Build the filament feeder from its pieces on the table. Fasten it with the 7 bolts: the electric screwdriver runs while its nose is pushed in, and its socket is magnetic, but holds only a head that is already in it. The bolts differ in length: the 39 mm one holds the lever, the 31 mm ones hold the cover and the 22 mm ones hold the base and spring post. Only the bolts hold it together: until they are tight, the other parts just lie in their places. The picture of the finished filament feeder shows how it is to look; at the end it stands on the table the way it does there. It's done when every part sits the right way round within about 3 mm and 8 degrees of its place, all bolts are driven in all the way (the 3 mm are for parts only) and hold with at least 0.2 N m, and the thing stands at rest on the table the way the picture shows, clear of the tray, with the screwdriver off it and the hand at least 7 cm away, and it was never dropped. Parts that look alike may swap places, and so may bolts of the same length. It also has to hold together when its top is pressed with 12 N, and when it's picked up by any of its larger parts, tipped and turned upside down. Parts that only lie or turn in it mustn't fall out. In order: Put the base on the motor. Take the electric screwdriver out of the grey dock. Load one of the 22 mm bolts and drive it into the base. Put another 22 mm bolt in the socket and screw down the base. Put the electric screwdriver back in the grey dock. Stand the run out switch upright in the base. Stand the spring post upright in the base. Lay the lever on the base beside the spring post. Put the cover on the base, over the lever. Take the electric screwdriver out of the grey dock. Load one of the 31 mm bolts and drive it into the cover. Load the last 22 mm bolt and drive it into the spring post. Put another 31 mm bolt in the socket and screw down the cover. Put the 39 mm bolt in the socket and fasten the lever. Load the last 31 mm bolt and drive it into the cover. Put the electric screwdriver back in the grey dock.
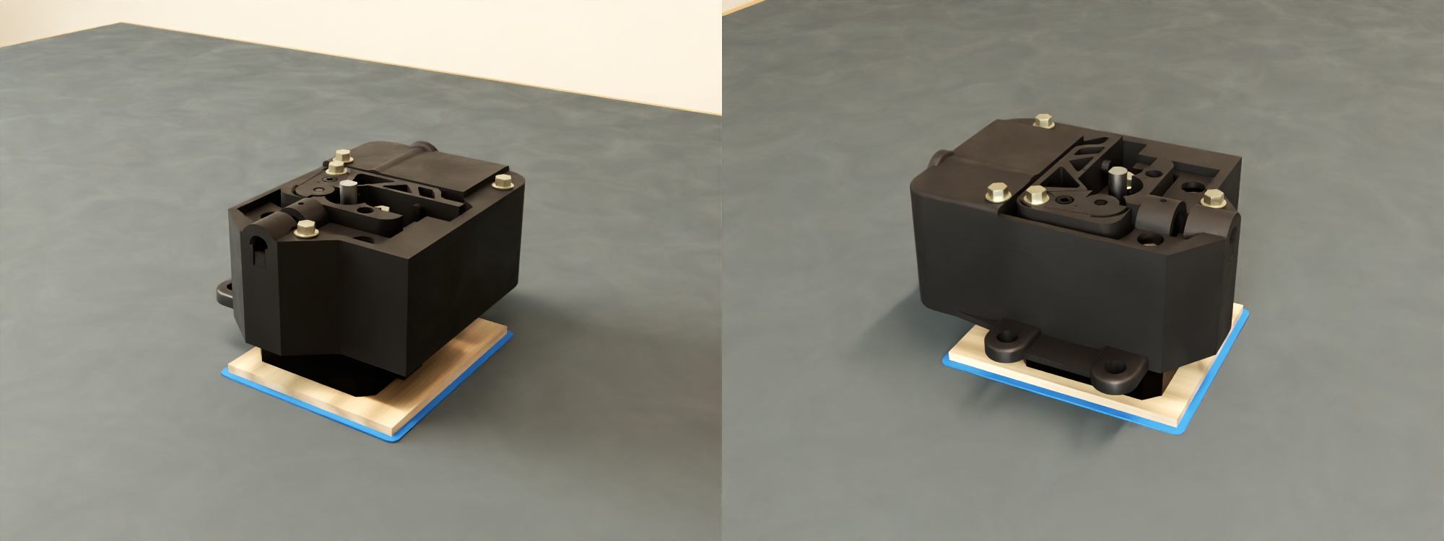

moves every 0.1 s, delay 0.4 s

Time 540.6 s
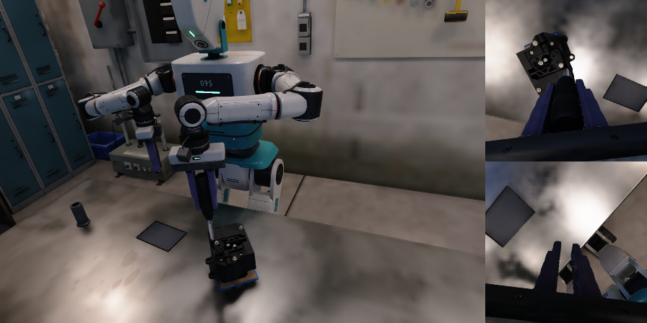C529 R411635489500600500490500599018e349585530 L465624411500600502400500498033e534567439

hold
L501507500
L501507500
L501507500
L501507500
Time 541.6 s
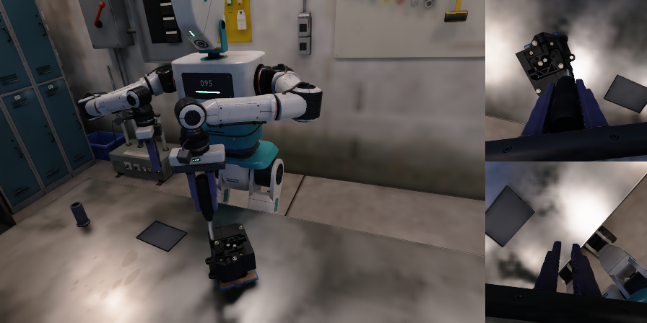C529 R411635489500600500490500599018e349585530 L465625411500600501400500498033e533568439

L501508500
L501508500
L501508500
hold
L501508500
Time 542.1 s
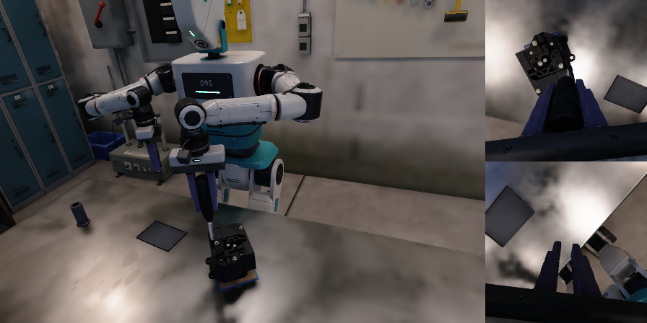C529 R411635489500600500490500599018e349585530 L465626411500600501400500498033e533568439

L501508500
hold
L501508500
hold
L501508500
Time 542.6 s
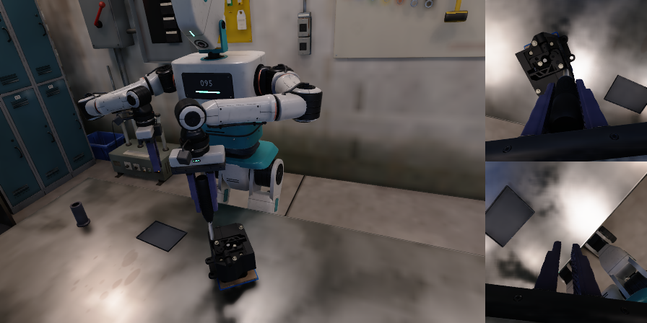C529 R411635489500600500490500599018e349585530 L465626411500600501400500498033e533568439

L501508500
L501508500
hold
L501508500
L501508500
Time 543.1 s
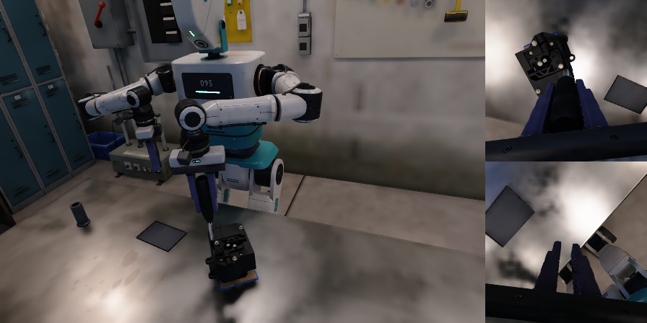C529 R411635489500600500490500599018e349585530 L465626411500600501400500498033e533568439

L501508500
L501508500
L501508500
L501508500
hold
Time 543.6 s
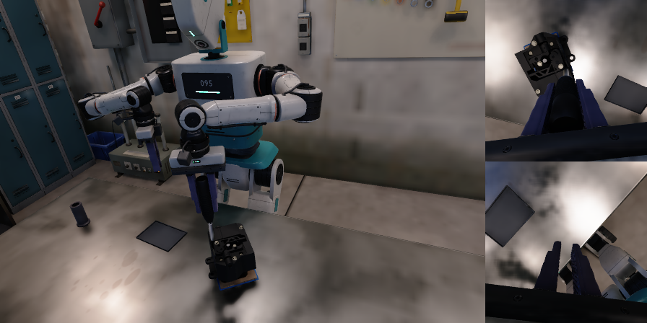C529 R411635489500600500490500599018e349585530 L465627412500600501400500498033e533568439

L501509500
hold
hold
hold
hold
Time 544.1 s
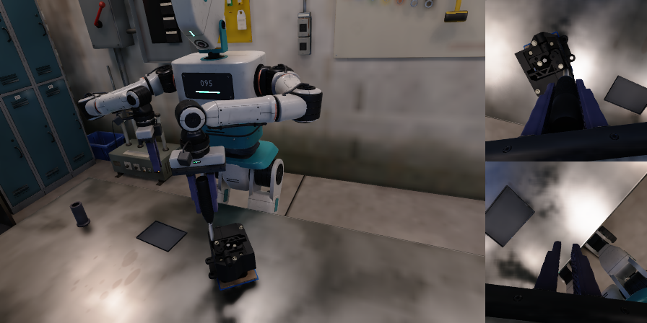C529 R411635489500600500490500599018e349585530 L465627412500600501400500498033e534569439

hold
Le499522499
hold
hold
hold
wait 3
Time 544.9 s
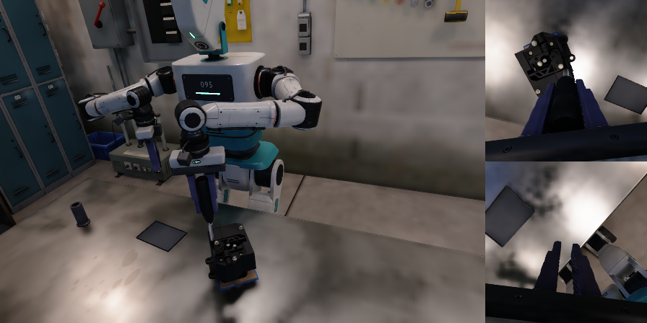C529 R411635489500600500490500599018e349585530 L465627412500600501400500498033e533573439

hold
hold
hold
hold
hold
hold
L501508500
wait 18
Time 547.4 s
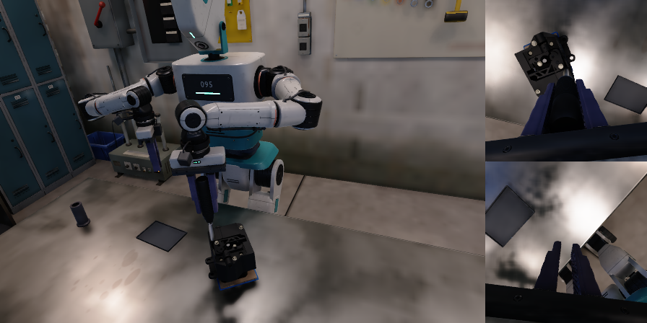C529 R411635489500600500490500599018e349585529 L465627412500600501400500498033e533573439

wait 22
L501505500
L501502500
L501497500
L501493500
L501486501
L501474501
L500474501e498482501
L500482500
L500491500e501490501
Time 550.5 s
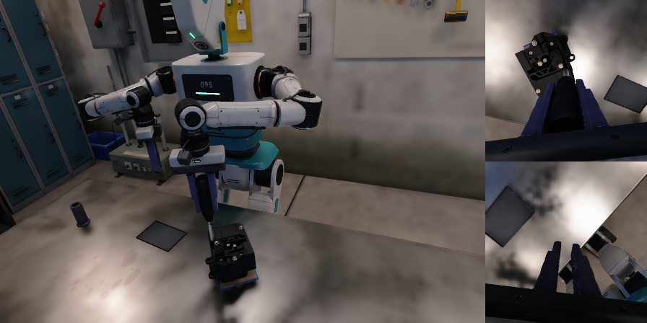C529 R410635489500600500490500599018e349585529 L465626411500600502400500498033e533573439

L500497500
hold
hold
hold
hold
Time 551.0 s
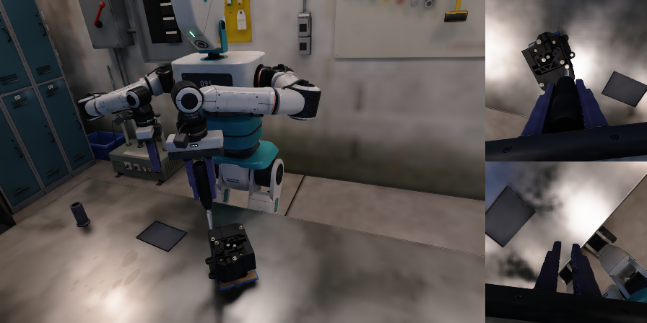C529 R411635489500600500490500599018e349585530 L465616412501600502400501498033e532566439

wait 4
R499500501 L499499500500501500500 B500500496
R498500503500501500500 L495499501 B500500488
R495500506500503500500 L488499502500502500500 B500500478
R493500509500504500500 L483499503500504500500 B500500469
R492500510500503500500 L481499504500504500500 B500500461
R493500510500503500500 L481498505499504500500 B500500453
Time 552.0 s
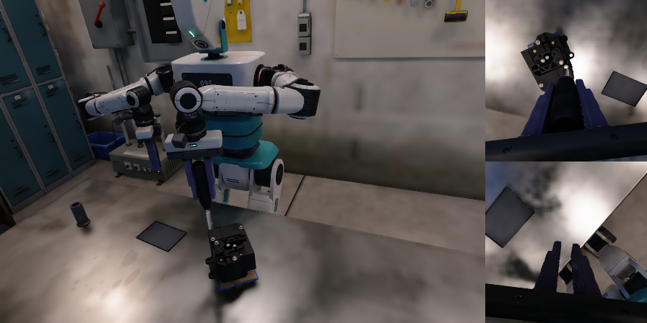C529 R410635490500600500491500600018e349585530 L464616412500600502400500500033e531565439

R494500510500504500500 L483498505499504500500 B500500446
R495500510500504500500 L484499506500503500500 B500500439
R495500509500503500500 L486499506500503501500 B500500434
R497500508500502500500 L488499506499503501500 B500500429
R498500508500502500500 L490499506499502500500 B500500425
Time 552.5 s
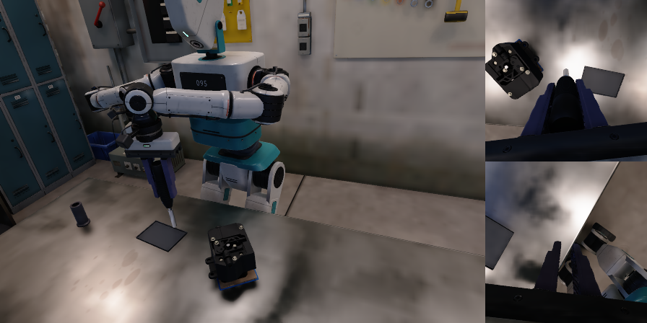C529 R398635505500600500512500599018e345584553 L434616418501600502402501521033e508565434

R498500507500502500500 L492499506500502500500 B500500423
R499500505500502500500 L494499505 B500500422
R501500503 L497498503 B500500421
L499498501 B500500422
B500500424
